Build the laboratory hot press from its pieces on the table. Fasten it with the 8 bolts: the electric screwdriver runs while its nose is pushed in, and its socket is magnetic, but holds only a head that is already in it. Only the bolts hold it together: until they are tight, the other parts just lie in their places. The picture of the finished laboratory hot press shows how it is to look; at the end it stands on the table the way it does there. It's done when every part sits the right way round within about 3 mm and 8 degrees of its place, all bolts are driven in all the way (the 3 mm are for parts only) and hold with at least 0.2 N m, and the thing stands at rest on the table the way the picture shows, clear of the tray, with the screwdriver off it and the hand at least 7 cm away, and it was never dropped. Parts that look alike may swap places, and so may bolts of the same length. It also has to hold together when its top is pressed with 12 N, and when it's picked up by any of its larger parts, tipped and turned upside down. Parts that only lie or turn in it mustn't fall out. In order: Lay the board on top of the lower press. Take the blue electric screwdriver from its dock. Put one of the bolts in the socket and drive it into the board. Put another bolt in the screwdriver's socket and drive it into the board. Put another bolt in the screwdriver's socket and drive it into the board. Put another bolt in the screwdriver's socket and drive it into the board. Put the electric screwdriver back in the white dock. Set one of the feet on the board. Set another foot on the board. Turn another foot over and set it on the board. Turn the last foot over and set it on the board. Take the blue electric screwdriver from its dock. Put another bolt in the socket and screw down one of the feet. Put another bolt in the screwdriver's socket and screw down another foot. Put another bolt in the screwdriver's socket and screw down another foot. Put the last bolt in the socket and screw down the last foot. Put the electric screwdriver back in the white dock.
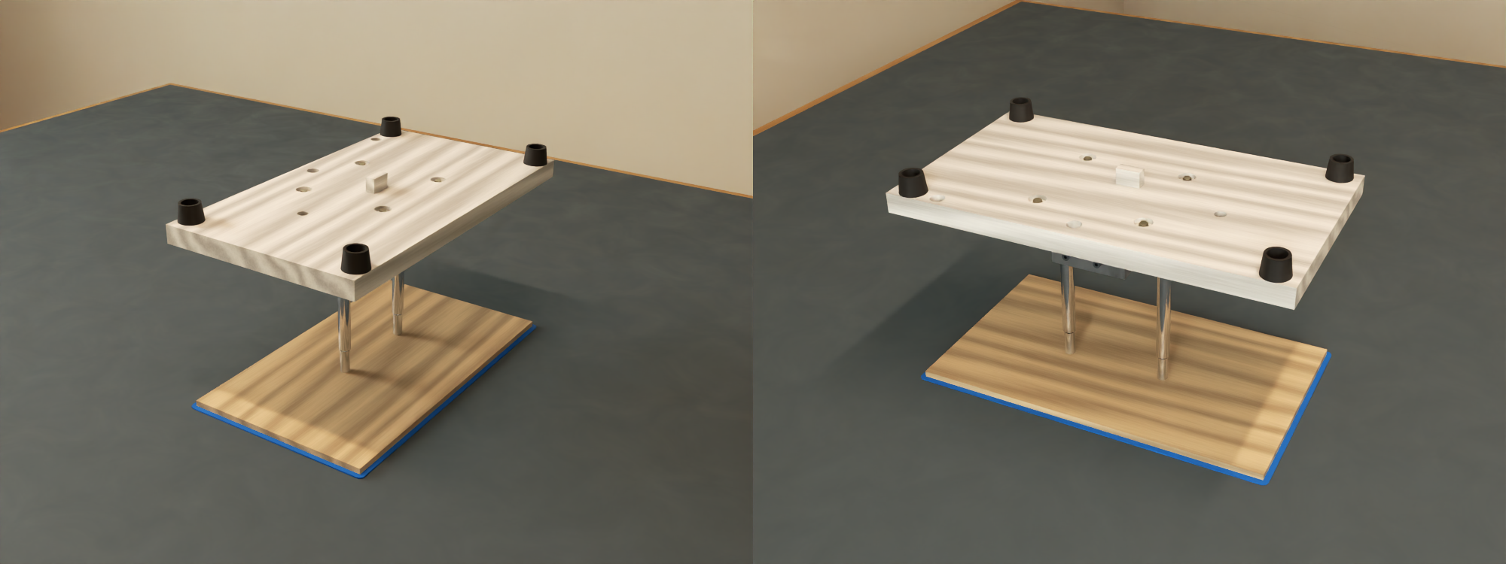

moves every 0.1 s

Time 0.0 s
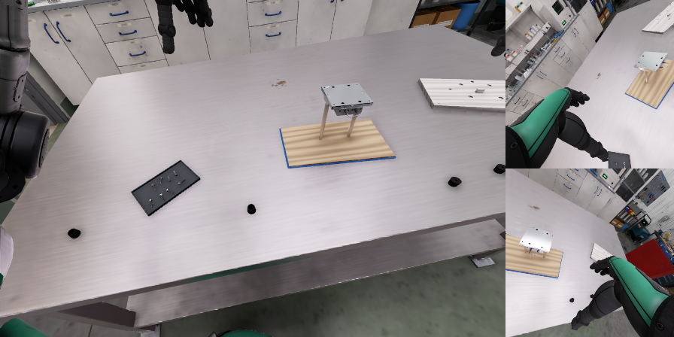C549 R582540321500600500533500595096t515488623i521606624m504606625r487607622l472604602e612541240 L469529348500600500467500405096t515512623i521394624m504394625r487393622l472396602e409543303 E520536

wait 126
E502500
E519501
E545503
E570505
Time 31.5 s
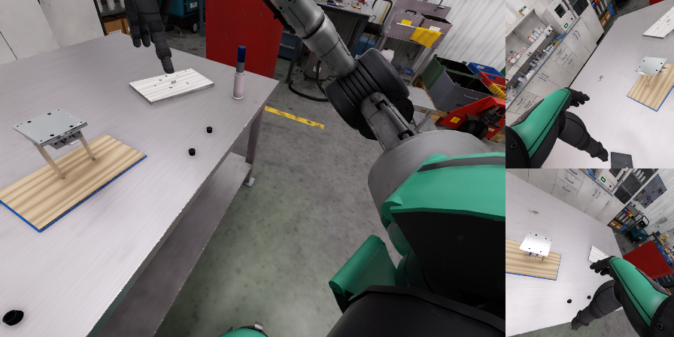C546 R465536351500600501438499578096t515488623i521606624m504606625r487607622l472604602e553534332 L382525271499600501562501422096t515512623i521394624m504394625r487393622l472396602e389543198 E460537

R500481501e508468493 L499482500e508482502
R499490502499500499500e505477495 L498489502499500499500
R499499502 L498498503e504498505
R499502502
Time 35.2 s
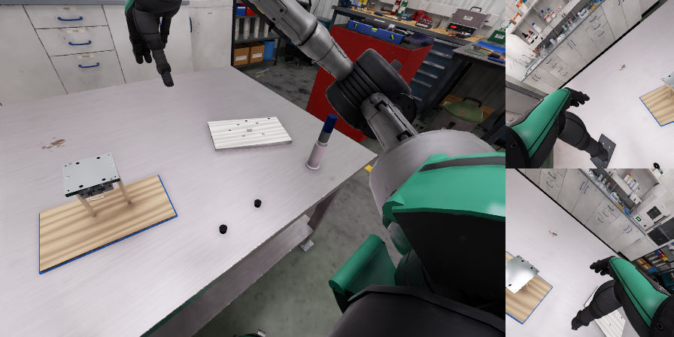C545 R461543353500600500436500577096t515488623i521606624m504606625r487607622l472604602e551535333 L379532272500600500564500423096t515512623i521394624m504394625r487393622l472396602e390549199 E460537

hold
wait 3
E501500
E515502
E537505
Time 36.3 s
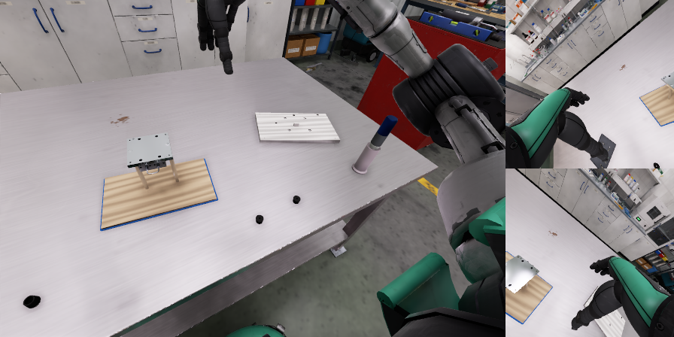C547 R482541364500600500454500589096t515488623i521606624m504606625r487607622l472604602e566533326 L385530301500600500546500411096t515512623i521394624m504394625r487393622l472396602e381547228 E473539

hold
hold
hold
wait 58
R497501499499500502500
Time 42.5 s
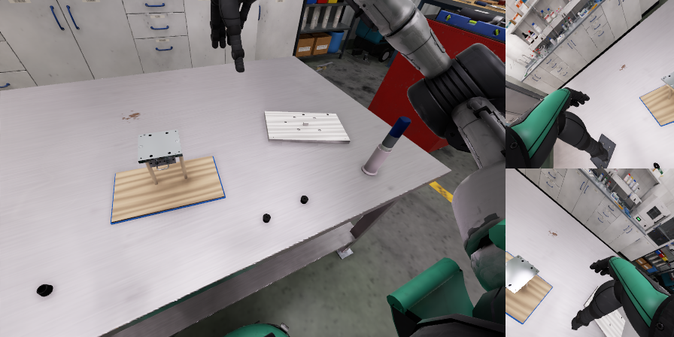C548 R487541365500600500457500590096t515488623i521606624m504606625r487607622l472604602e570533323 L388530306500600500543500410096t515512623i521394624m504394625r487393622l472396602e381547233 E474539

R493503498496501505500
R488506497493502509500e500503500
R483507497490504513500
R478508495487505517500e501506500
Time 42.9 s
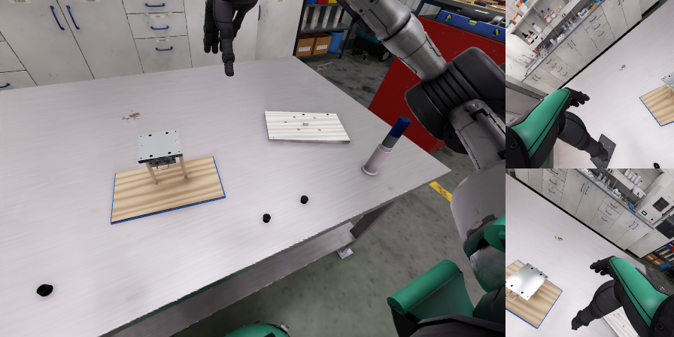C548 R482543363488599491460504592096t515488623i521606624m504606625r487607622l472604602e570534323 L388530306500600500543500410096t515512623i521394624m504394625r487393622l472396602e381547233 E474539

R474508493484507521500
R471507493480509524500e502509499
R468503494475511527500e502508498
R468499495470514530500e502510498
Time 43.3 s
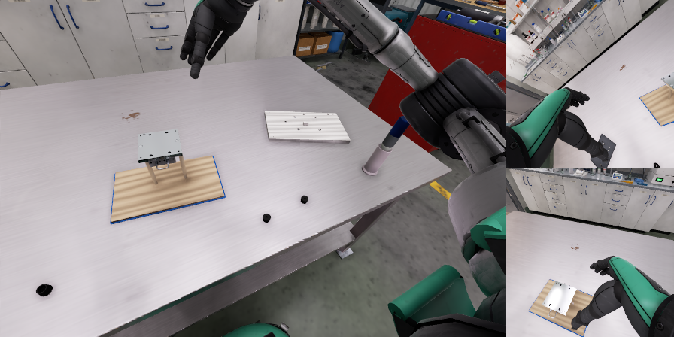C548 R468545359454583467468519593096t515488623i521606624m504606625r487607622l472604602e570538322 L388529305500600500543500410096t515512623i521394624m504394625r487393622l472396602e381547233 E474539

R469495498465517532500e502514498
R471491504459519533500e502515498
R475485512455522535500e502515497
R483479521452524536500e504515496
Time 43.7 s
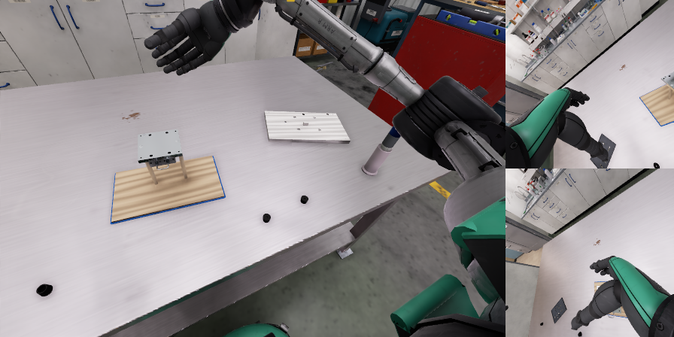C548 R455541360419535453474551582096t515488623i521606624m504606625r487607622l472604602e570544322 L388530306500600500543500410096t515512623i521394624m504394625r487393622l472396602e381547233 E474539

R493471529453523538500e506513496
R503466536456522539500
R514465542457522539500e508510495
R526468548456522540500
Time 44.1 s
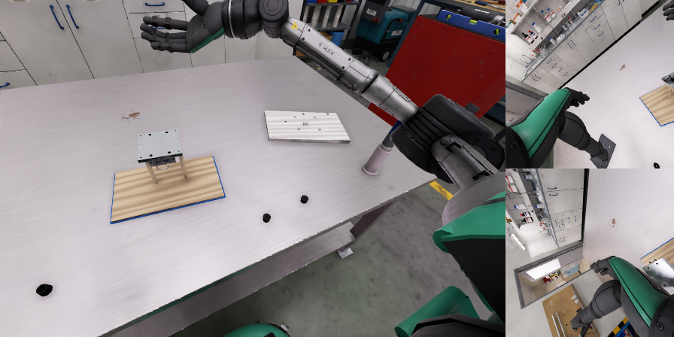C548 R454523376411455491455579543096t515488623i521606624m504606625r487607622l472604602e572549320 L388529306500600500543500410096t515512623i521394624m504394625r487393622l472396602e381547233 E474539

R538476554455522542500
R548488558455522543500
R557501559455522544500
R564514556457523545500
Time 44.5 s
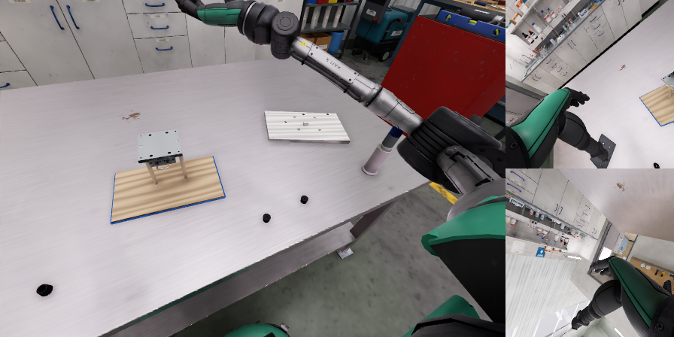C548 R474516403458428555420558515096t515488623i521606624m504606625r487607622l472604602e576552318 L388530306500600500543500410096t515512623i521394624m504394625r487393622l472396602e381547233 E474539

R570521550460524545500
R579518546464526547500e507504495
R590514546466528550500
R595520543467529552500
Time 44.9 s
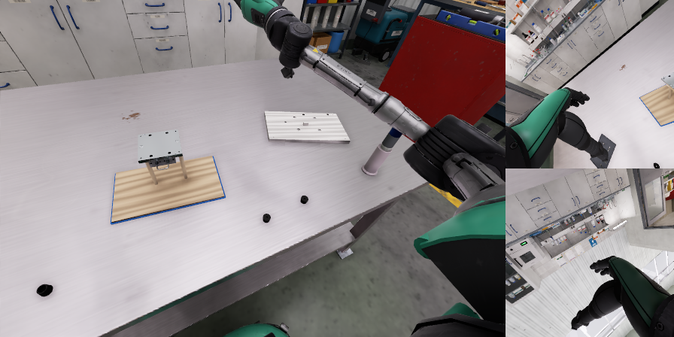C548 R510525425527465590405505530096t515488623i521606624m504606625r487607622l472604602e579554316 L388530306500600500543500410096t515512623i521394624m504394625r487393622l472396602e381547233 E474539

R589532533467528551500e499499501
R578542519468527549500
R565546506469526546500
R550549496471524542500
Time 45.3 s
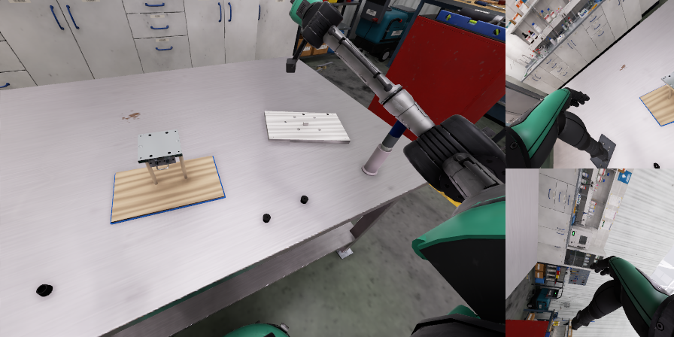C548 R545544434559539571436469571096t515488623i521606624m504606625r487607622l472604602e578554316 L388530306500600500543500410096t515512623i521394624m504394625r487393622l472396602e381547233 E474539

R536547488472522539500e498499501
R524543483473519536500
R515536481476516532500
R507532481478513528500
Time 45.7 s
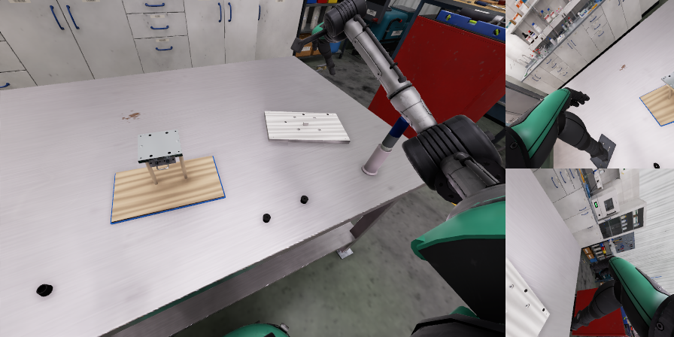C548 R556565426539587531475478594096t515488623i521606624m504606625r487607622l472604602e577555316 L388530306500600500543500410096t515512623i521394624m504394625r487393622l472396602e381547233 E474539

R502526484481510524500e498499501
R498521488485508521500
R497516492488506518500
R496512494491504515500
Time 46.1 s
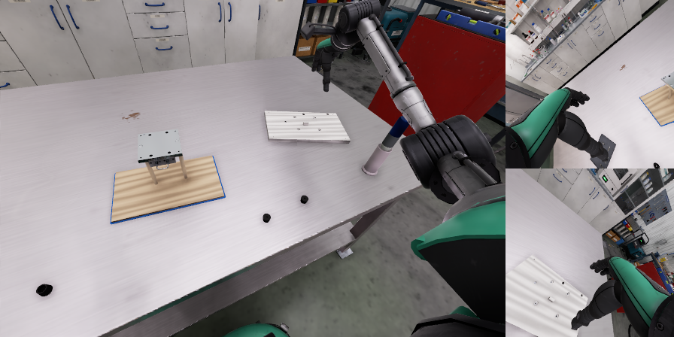C548 R554575420511599505491496600096t515488623i521606624m504606625r487607622l472604602e576555317 L388530306500600500543500410096t515512623i521394624m504394625r487393622l472396602e381547233 E474539

R497508495494503511500
R498505497496502506500
R499502499
hold
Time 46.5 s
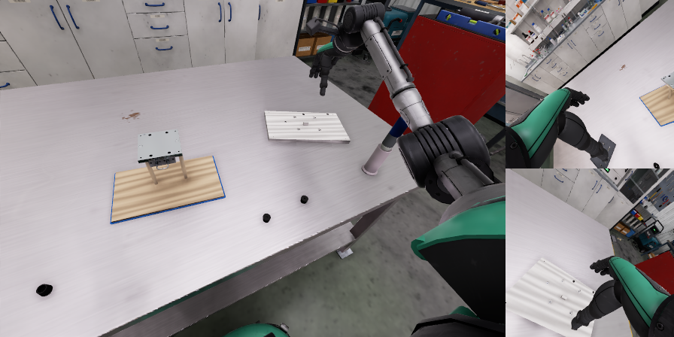C548 R553577418500600498495502600096t515488623i521606624m504606625r487607622l472604602e575555317 L388529306500600500543500410096t515512623i521394624m504394625r487393622l472396602e381547233 E474539

hold
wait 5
Rm500499500
Ri498500500m500485500r500492501l500498501
Ri496500500m500453485r500462496l502480507
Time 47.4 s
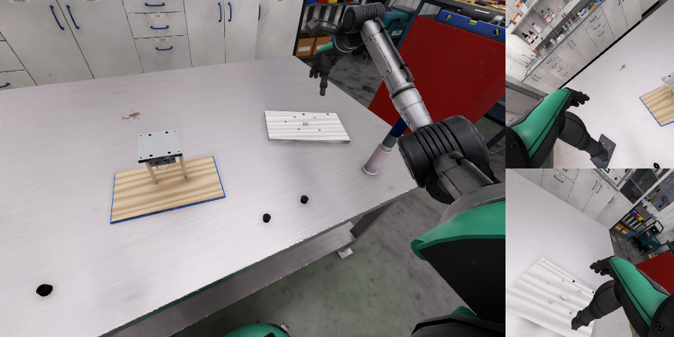C548 R553577418501600499495501600096t515488623i521606624m504605625r487606622l472604602e575555317 L388530306500600500543500410096t515512623i521394624m504394625r487393622l472396602e381547233 E474539

Ri495500500m501446465r502438471l505449498
Rm502461454r502449450l507439471
Ri498500500m502484466r503477453l505461452
Rl502488465
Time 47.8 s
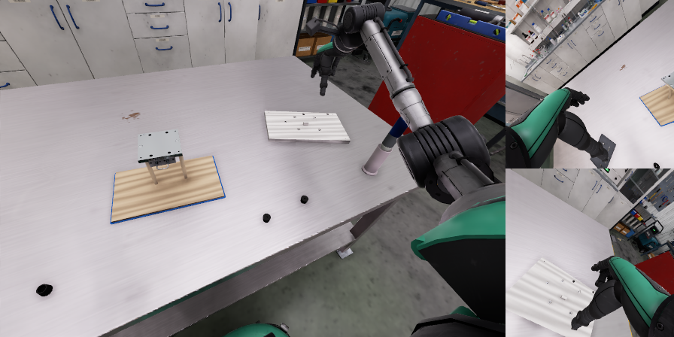C548 R553577418501600499495501600072t515488623i516604624m505546584r490541582l478541587e575555317 L388530306500600500543500410096t515512623i521394624m504394625r487393622l472396602e381547233 E474539

Rl500501484
Rr500500498
Rr500500499l500501497
hold
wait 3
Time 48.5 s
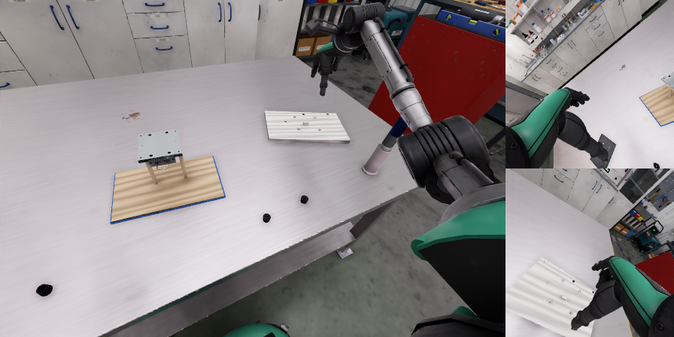C548 R553577418501600499495501600072t515488623i515606624m506543575r490540566l478539560e575555317 L388530306500600500543500410096t515512623i521394624m504394625r487393622l472396602e381547233 E474539

hold
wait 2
R500505499t500505501i500496501 L499503500501502500500
R500516499t500510502i500490502 L498511502504507501500e494505481
R501528499500500501500t500512501i500488501 L497519503507511501500e491508467
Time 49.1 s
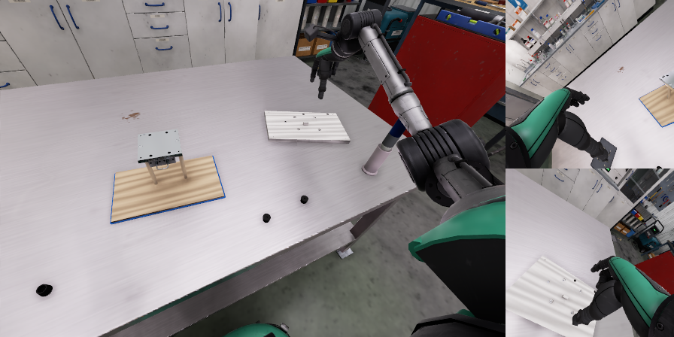C548 R553582418500600499495501600060t515495625i515598625m506543575r490540566l478539560e575556316 L388533306499600504537504407096t515512623i521394624m504394625r487393622l472396602e380548230 E474539

R501537499t500511499i500487495 L496524504508514501500e493513463
R501541499t500510494i500489491 L496527505509516501500
R501542499500499500500t500511488i501488484 L496529507510517501500
R500539500t501511484i501489487 L495529507510517501500
